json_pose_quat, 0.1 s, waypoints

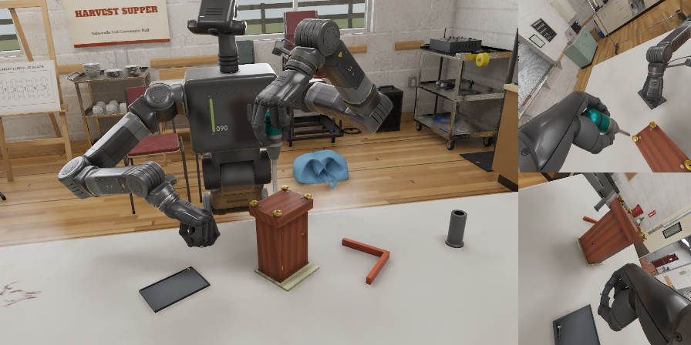R 467 -124 87, 25 7 -97, 27 95 14, 0, tips 18 41 106, 19 53 108, 7 45 62, -10 43 56, -22 42 51. L 529 53 382, 2 -4 -100, -50 86 -4, 28, tips 15 -26 124, 23 -68 125, 6 -69 125, -10 -43 56, -22 -42 51. Base. Camera 1331 -71 654, -91 10 -40, 13 99 -5
{"right": {"position": [0.467, -0.124, 0.087], "rotation": [0.118, 0.143, 0.981, 0.055], "gripper": 0.000, "thumb": [0.018, 0.041, 0.106], "index": [0.019, 0.053, 0.108], "middle": [0.007, 0.045, 0.062], "ring": [-0.010, 0.043, 0.056], "little": [-0.022, 0.042, 0.051]}, "left": {"position": [0.529, 0.053, 0.382], "rotation": [0.006, -0.261, 0.965, -0.020], "gripper": 0.028, "thumb": [0.015, -0.026, 0.124], "index": [0.023, -0.068, 0.125], "middle": [0.006, -0.069, 0.125], "ring": [-0.010, -0.043, 0.056], "little": [-0.022, -0.042, 0.051]}, "base": [0.000, 0.000, 0.000]}

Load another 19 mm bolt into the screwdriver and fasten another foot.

{"right": {"position": [0.450, -0.090, 0.123], "rotation": [0.208, 0.091, 0.971, 0.070], "thumb": [0.019, 0.046, 0.103], "index": [0.020, 0.048, 0.104], "little": [-0.021, 0.042, 0.051]}, "left": {"position": [0.530, 0.053, 0.383], "rotation": [0.007, -0.261, 0.965, -0.022], "gripper": 0.012, "thumb": [0.016, -0.042, 0.119], "index": [0.022, -0.061, 0.123], "middle": [0.006, -0.061, 0.122], "ring": [-0.011, -0.042, 0.056], "little": [-0.021, -0.042, 0.051]}}
